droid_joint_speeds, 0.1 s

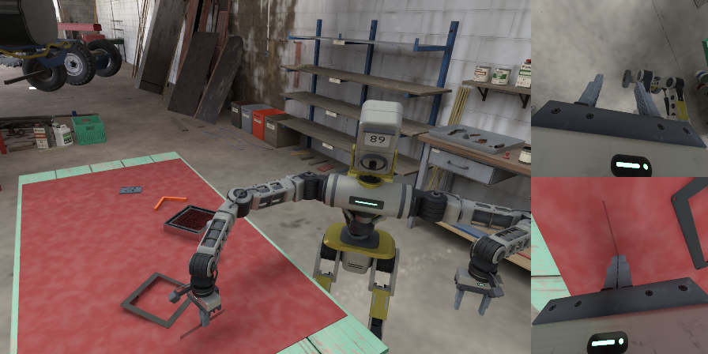R joints 92 44 -109 51 -78 78 33, 559 -410 65, 0 0 -100, -47 -88 0, 0. L joints 83 89 -80 132 -88 92 42, 300 340 132, 0 0 -100, 0 -100 0, 56. Torso joints 334. Base. Camera 1256 -15 894, -87 -27 -40, -31 95 3

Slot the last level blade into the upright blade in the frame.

[0.09, 0.03, 0.01, 0.06, -0.02, 0.08, 0.03, 1.00, 0.00, 0.01, 0.00, 0.01, 0.00, 0.00, 0.00, 0.49, 0.000, 0.000, 0.000, 0.00]
